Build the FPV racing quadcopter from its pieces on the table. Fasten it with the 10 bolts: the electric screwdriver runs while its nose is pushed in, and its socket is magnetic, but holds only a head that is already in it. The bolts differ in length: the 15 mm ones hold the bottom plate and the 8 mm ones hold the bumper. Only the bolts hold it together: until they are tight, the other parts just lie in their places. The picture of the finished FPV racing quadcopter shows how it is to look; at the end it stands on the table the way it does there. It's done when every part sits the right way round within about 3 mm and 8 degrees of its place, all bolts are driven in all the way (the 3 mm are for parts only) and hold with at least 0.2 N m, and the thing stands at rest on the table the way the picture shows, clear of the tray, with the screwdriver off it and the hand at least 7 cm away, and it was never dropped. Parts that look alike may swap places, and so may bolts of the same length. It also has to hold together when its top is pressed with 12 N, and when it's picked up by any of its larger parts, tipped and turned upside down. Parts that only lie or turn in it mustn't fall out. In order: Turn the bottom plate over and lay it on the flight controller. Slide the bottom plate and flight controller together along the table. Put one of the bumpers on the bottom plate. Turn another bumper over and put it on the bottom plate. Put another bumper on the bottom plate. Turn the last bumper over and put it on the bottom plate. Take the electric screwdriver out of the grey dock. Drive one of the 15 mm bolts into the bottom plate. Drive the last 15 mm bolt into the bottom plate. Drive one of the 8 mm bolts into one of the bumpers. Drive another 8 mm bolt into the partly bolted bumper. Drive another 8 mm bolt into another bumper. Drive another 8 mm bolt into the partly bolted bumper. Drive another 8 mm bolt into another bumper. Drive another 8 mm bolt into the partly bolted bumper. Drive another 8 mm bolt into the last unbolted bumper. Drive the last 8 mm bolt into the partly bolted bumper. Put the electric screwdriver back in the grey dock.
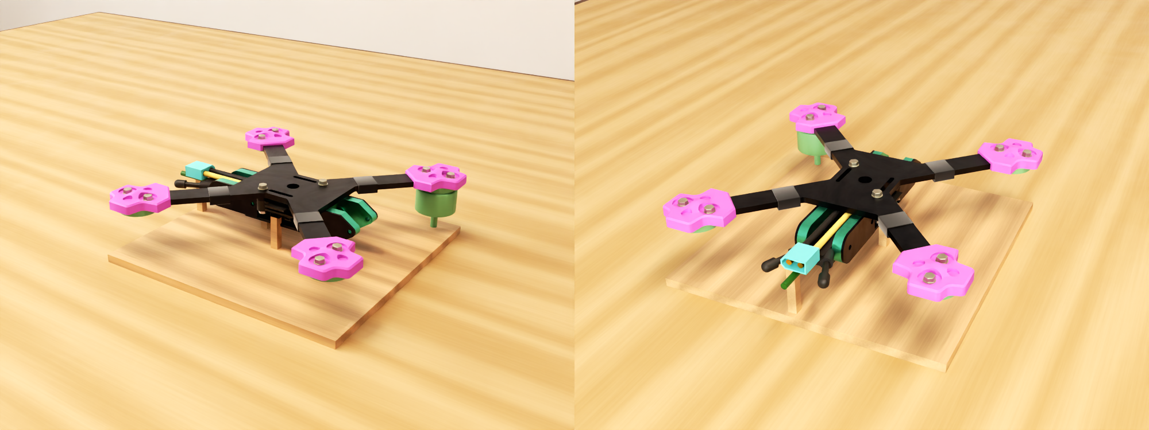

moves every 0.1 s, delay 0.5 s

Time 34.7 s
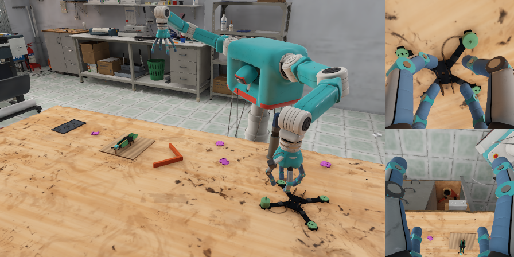C526 R456578671501600501540500408126t500427623i572500623m500572623r428500623e495554723 L571633423501600500400501508046t500530623i529500623m500471623r471500623e619569476

hold
hold
hold
hold
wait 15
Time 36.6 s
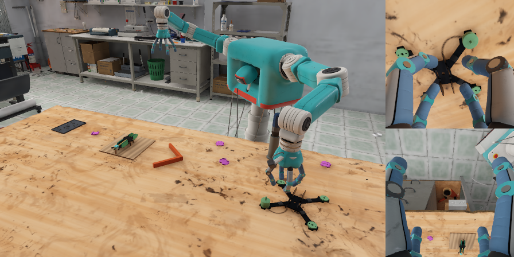C526 R456578671501600501540500408126t500427623i572500623m500572623r428500623e495554723 L571633423501600500400501508046t500530623i529500623m500471623r471500623e619569476

hold
hold
hold
hold
hold
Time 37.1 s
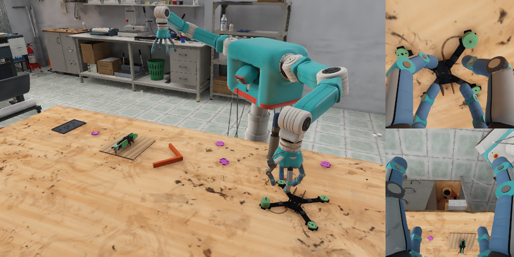C526 R456578670501600501540500408126t500427623i572500623m500572623r428500623e495554723 L571633423501600500400501508046t500530623i529500623m500471623r471500623e619569476

hold
hold
hold
hold
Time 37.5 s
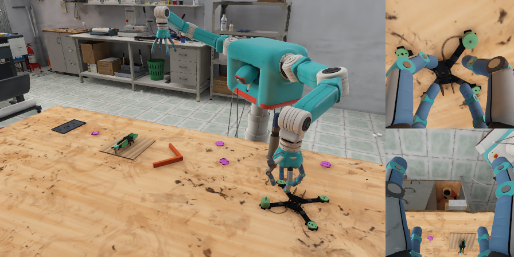C526 R456578670501600501540500408126t500427623i572500623m500572623r428500623e495554723 L571633423501600500400501508046t500530623i529500623m500471623r471500623e619569476

hold
L500499501500499500500
L495503502500497500500
L489510505500494500500
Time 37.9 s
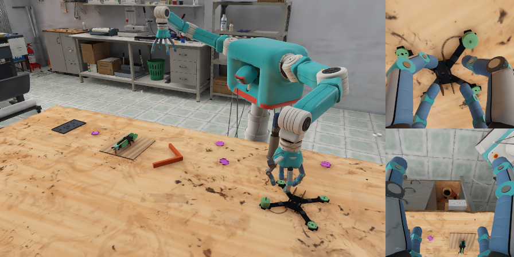C526 R456578670501600501540500408126t500427623i572500623m500572623r428500623e495554723 L571633423501600500400501508046t500530623i529500623m500471623r471500623e619569476

L482517508500489501500
L479521509500486501500
L481518508500488500500
L487511506500492500500
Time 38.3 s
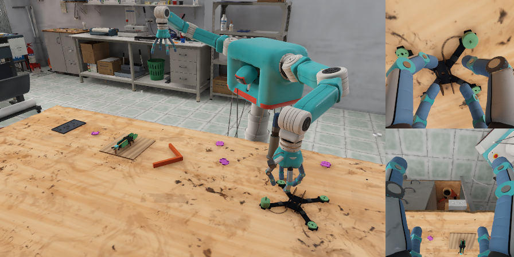C526 R456578670501600501540500408126t500427623i572500623m500572623r428500623e495554723 L571633423501600500400501507046t500530623i529500623m500471623r471500623e619569476

L494504503
hold
hold
hold
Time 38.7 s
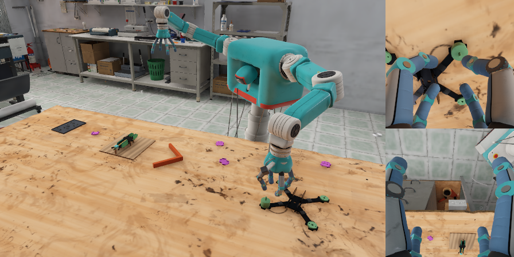C526 R456578670501600501540500408126t500427623i572500623m500572623r428500623e495554723 L563641426500600500400500493046t500530623i529500623m500471623r471500623e614573475

hold
hold
hold
hold
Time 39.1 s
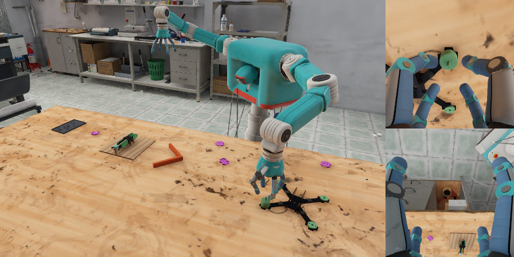C526 R456578671501600501540500408126t500427623i572500623m500572623r428500623e495554723 L560644427500600500401500486046t500530623i529500623m500471623r471500623e611575476

hold
hold
hold
hold
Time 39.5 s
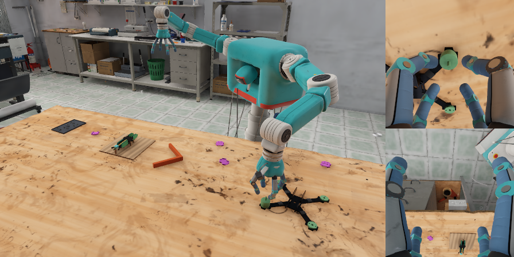C526 R456578670501600501540500408126t500427623i572500623m500572623r428500623e495554723 L560644427500600500401500486046t500530623i529500623m500471623r471500623e611575476

hold
hold
hold
hold
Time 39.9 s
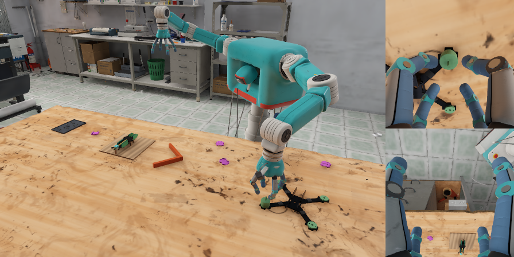C526 R456578670501600501540500408126t500427623i572500623m500572623r428500623e495554723 L560644427500600500401500486046t500530623i529500623m500471623r471500623e611575476

hold
hold
hold
hold
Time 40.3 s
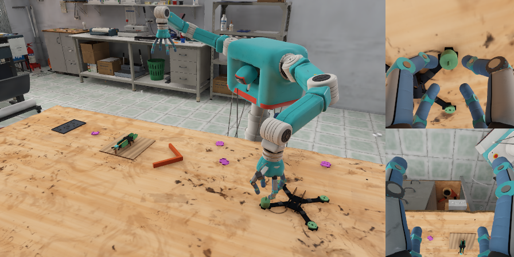C526 R456578670501600501540500408126t500427623i572500623m500572623r428500623e495554723 L560644427500600500401500486046t500530623i529500623m500471623r471500623e611575476

hold
hold
hold
hold
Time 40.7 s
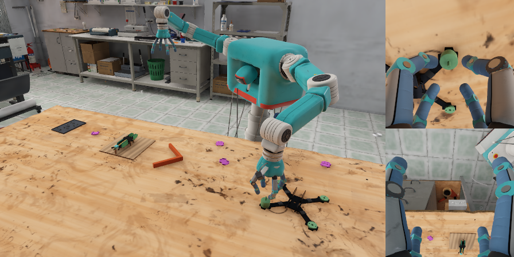C526 R456578670501600501540500408126t500427623i572500623m500572623r428500623e495554723 L560644427500600500401500486046t500530623i529500623m500471623r471500623e611575476

hold
hold
hold
hold
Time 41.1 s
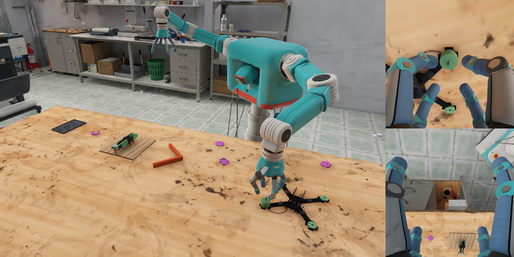C526 R456578670501600501540500408126t500427623i572500623m500572623r428500623e495554723 L560644427500600500401500486046t500530623i529500623m500471623r471500623e611575476

hold
hold
hold
L501501500
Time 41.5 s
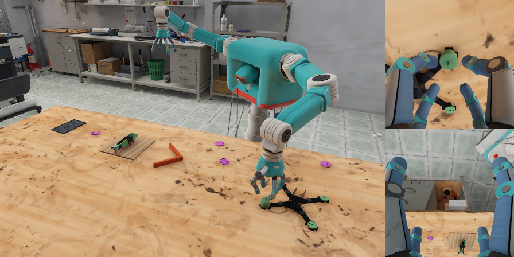C526 R456578670501600501540500408126t500427623i572500623m500572623r428500623e495554723 L560644427500600500401500486046t500530623i529500623m500471623r471500623e611575476

L501505500
L501511500
L501516500
L501517500
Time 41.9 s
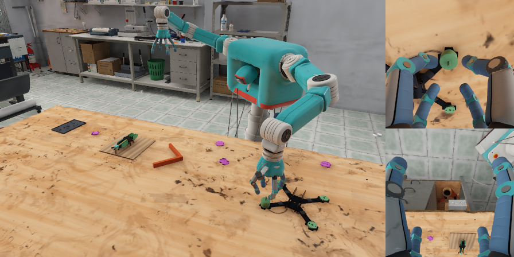C526 R456578670501600501540500408126t500427623i572500623m500572623r428500623e495554723 L560644427500600500401500486046t500530623i529500623m500471623r471500623e611575476

L501515499
L501511500
L500506500
L500502500
